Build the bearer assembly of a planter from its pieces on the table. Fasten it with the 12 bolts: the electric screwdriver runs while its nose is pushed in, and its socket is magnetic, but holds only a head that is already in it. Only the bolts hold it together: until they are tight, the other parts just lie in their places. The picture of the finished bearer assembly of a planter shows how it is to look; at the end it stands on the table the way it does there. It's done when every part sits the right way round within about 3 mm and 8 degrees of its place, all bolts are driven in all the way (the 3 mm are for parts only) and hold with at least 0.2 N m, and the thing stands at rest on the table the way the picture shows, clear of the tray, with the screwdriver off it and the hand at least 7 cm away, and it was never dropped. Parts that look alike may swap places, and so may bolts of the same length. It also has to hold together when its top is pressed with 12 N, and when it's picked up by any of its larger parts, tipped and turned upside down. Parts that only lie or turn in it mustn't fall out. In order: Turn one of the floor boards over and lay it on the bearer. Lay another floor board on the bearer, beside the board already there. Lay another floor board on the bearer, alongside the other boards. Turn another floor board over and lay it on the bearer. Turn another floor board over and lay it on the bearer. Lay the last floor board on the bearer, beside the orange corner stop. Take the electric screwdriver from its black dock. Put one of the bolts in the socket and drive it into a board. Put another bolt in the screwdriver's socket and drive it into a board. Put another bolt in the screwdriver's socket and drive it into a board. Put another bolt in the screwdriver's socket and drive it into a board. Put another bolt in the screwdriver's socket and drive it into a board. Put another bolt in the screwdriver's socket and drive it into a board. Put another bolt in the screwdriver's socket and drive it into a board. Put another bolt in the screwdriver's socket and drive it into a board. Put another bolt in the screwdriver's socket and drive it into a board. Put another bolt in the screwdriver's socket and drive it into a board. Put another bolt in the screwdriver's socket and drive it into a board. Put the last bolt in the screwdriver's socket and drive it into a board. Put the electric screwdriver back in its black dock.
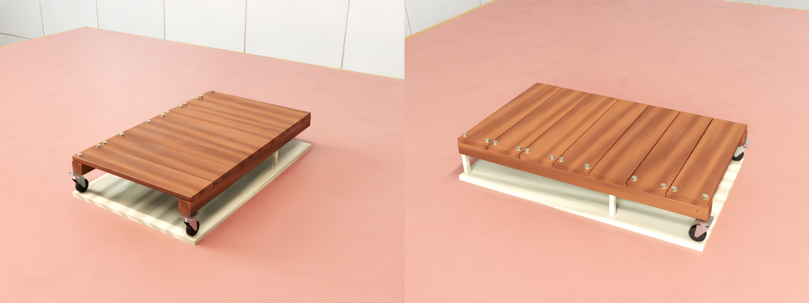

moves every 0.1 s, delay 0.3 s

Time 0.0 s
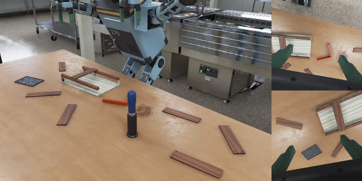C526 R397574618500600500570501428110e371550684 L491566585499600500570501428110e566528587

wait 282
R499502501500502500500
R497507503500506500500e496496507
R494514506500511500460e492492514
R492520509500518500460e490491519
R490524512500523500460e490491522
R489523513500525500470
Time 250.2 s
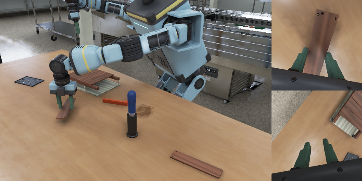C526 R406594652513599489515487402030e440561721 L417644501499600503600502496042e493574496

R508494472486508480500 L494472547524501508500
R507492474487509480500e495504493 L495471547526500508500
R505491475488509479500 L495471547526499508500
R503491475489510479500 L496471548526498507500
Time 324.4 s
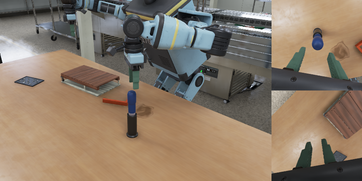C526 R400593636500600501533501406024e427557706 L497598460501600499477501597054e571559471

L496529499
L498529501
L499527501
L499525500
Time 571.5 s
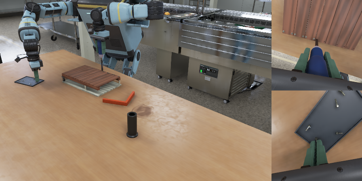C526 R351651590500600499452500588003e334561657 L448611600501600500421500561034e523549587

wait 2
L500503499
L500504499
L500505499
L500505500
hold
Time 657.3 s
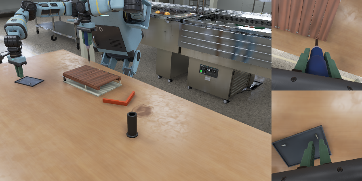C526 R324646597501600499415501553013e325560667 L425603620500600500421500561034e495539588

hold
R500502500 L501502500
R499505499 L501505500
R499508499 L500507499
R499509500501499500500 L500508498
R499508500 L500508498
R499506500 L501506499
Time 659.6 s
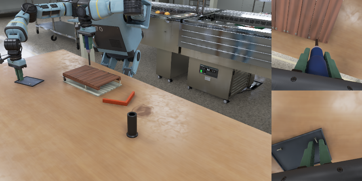C526 R323651596501600500415500552013e326564666 L426609619500600499421501561034e494543587

hold
hold
hold
hold
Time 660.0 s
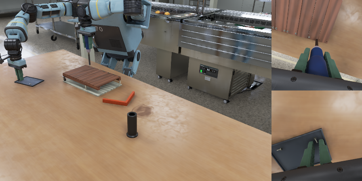C526 R323651596501600500415500552013e326564666 L426609619500600500421500561034e495543587

hold
L501504500
L501505500
L500505500
L500505500
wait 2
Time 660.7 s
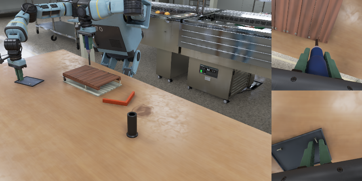C526 R323651596501600500415500552013e326564666 L426610619500600500421500561034e495543586

hold
hold
L500500500e500511497
L500501500
R500502499 L500503500
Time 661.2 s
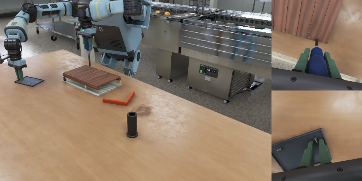C526 R323651596501600500415500552013e326564666 L426611620500600500421500561034e494544586

R500505500 L500504500
R500504500 L500505500
R500503500
R500502500 L500504500
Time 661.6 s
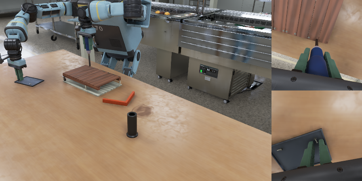C526 R323651596501600500415500552013e326564665 L426611620500600500421500561034e494547585

R500502500 L500505500
R500502500
L500505500
R500502500
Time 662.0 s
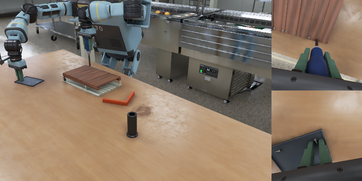C526 R323653596501600500415500552013e326564665 L426612620500600500421500561034e494547585

L500505500
R500500500
hold
L500505500
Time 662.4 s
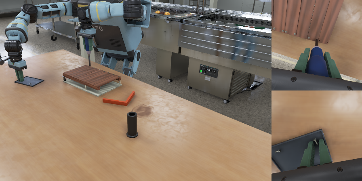C526 R323653596500600500415500552012e326565665 L426612620500600500421500561034e494548585

hold
hold
hold
R500501499500500500496 L500505500
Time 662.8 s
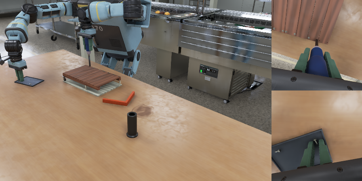C526 R323653597500600500415500552013e326565665 L426612620500600500421500561034e494548585

hold
R500500500500500500496 L500506500
R499500500500500500497
hold
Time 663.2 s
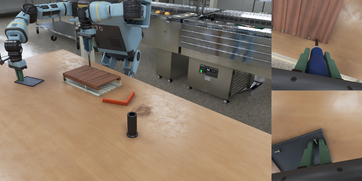C526 R323653596501600500415500552012e326565665 L426612620500600500421500561034e494548585

hold
R501501499500500500497
hold
R500500500
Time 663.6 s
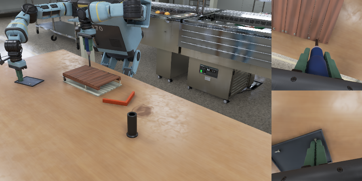C526 R323653596500600500415500552002e326565665 L426612620500600500421501561034e494548585

R500498500500500500504
R500495500
R500489500 L501506500
R500484500
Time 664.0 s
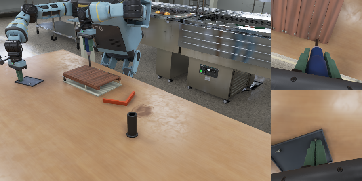C526 R323653596500600500415500552002e326565665 L426613620500600500420501561034e494548585

R500480499
R500479499
R500486500
R500495500
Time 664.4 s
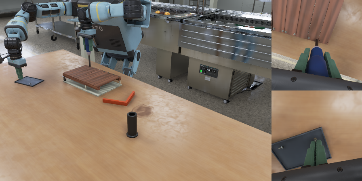C526 R323648597500600500415500552002e326562666 L426613620500600500421500561034e494548585

hold
L500506500
hold
hold
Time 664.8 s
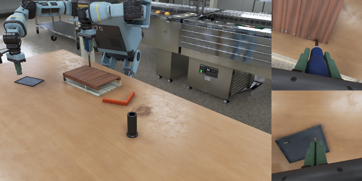C526 R323642596500600500415500552002e325558667 L426613620500600500421500561034e494548585

hold
hold
hold
hold
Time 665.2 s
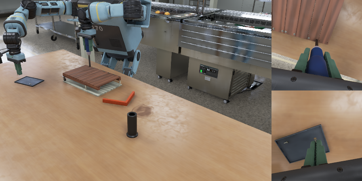C526 R323642596500600500415500552002e325558667 L426613620500600500420500561034e494548585

hold
hold
hold
hold
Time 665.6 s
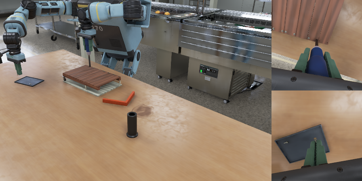C526 R323642596500600500415500552002e325558667 L426613620500600500421500561034e494548585

hold
hold
hold
hold
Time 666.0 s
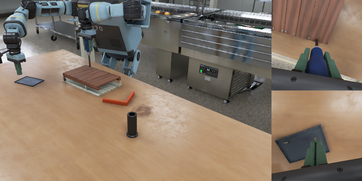C526 R323642596500600500415500552002e325558667 L426613620500600500420500560034e494548585

R500499500
R500494500 L499501499501500499500
R503490500500497498500 L498497499503500498500
R515492501500488492500 L496497496506500495500
R528497503499479486500 L493500492510500493500
R534500503497475483500 L490501490512500490500
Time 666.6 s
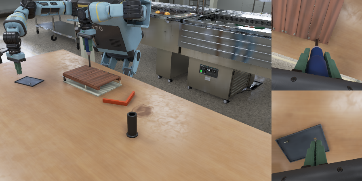C526 R324641596501600500414501551002e325558668 L425612619501600501420501560034e494548585

R536500503496474481500 L488503489513500489500
R536500503494475481500 L488504488514500490500
R535498504492475482500 L489505488513500491500
R536496504490476482500 L491504490510500493500
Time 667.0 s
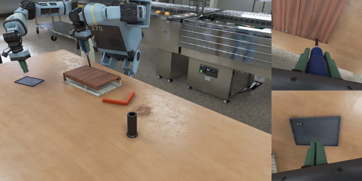C526 R336639597521598501405521522002e323560670 L422613616515598516420502561034e489551585

R537495504488477481500 L494502492507500495500
R536494504487478481500e498515505 L497499496504499498500
R535493503485480482500 L499496498
R536492502483481482500 L500490499498500502500
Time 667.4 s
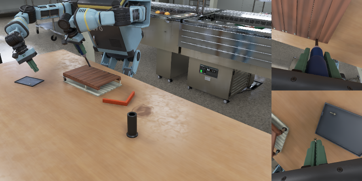C526 R352638599547588501413546482002e321567672 L418614611528590533421503561034e480557587

R536492503482482481500 L500483499496500503500
R534491501480484481500 L499475499495500504500
R533491500478486482500 L496470498495500504500
R534490501477487482500 L494469494492500506500
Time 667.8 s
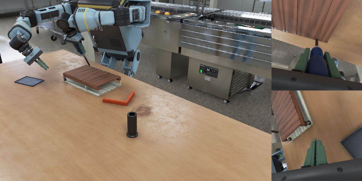C526 R367635600569572500439558446002e320574674 L418612610528590533421502561034e479557587

R534489501476489483500 L491470490489500509500
R533489501475492484500 L490470487487500511500
R532489500474495484500e504524508 L490471486486500511500
R532490500474497485500 L489472486487500511500
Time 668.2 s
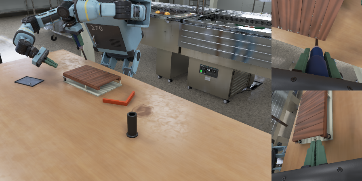C526 R382631600586550496469547418002e321585676 L416599608519595523420502561034e481549588

R531491499475499487500 L489475488490500509500
R530493499479500490500 L492486492494500505500
R527496498485501493500 L496498496
R520499497493501497500 L498504498
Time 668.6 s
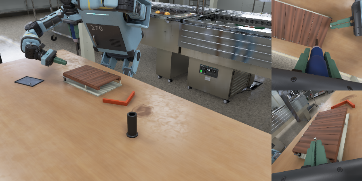C526 R396626600596526487482517403002e323595680 L411587602503600504420500560034e485540589

R514501497498500499500 L500505499e500499500
R508501499 L500504500
L500503500
L499503500
